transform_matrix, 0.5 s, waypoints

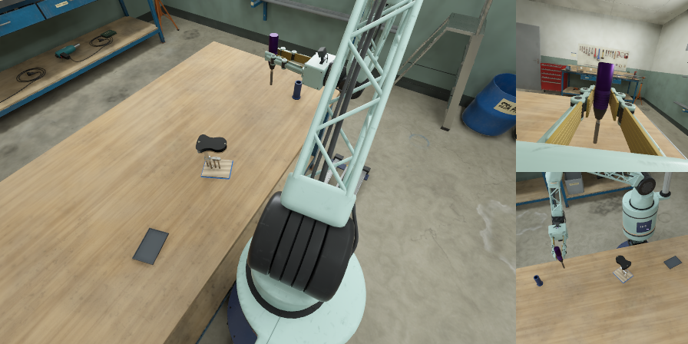R 464 -669 331, 100 -4 -1, -4 -100 0, 35. Base. Camera 19 149 825, 31 -49 -81, -84 -54 0
matrix: 0.006 -0.041 0.999 0.464 -0.002 -0.999 -0.041 -0.669 1.000 -0.002 -0.006 0.331; gripper: 0.035
base: 0.000 0.000 0.000

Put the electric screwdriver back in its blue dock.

matrix: 0.010 -0.546 0.838 0.431 -0.004 -0.838 -0.546 -0.860 1.000 0.003 -0.011 0.280; gripper: 0.024
